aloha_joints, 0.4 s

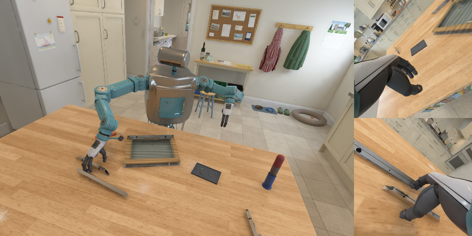R joints 100 59 -94 75 53 -68 75, 649 -503 792, 0 0 -100, 66 -75 0, 75, tips 15 4 124, 24 90 126, 7 100 125. L joints 67 67 -32 127 74 -82 26, 499 270 911, 0 1 -100, -91 42 0, 30, tips 16 -24 124, 24 -69 125, 7 -70 125. Torso joints 158. Base. Camera 1419 -347 1501, -83 27 -48, 25 96 10
[1.162, 1.170, -0.562, 2.225, 1.293, -1.426, 0.448, 0.31, 0.016, -0.024, 0.124, 0.024, -0.069, 0.125, 0.007, -0.070, 0.125, 1.745, 1.029, -1.638, 1.311, 0.930, -1.183, 1.311, 0.79, 0.015, 0.004, 0.124, 0.024, 0.090, 0.126, 0.007, 0.100, 0.125, 0.158, 0.000, 0.000, 0.000]

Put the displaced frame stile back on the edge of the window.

[1.161, 1.170, -0.561, 2.226, 1.293, -1.425, 0.448, 0.32, 0.016, -0.024, 0.125, 0.023, -0.069, 0.125, 0.007, -0.071, 0.125, 1.745, 1.029, -1.638, 1.311, 0.929, -1.185, 1.313, 0.77, 0.015, 0.004, 0.124, 0.024, 0.090, 0.126, 0.006, 0.095, 0.125, 0.158, 0.000, 0.000, 0.000]
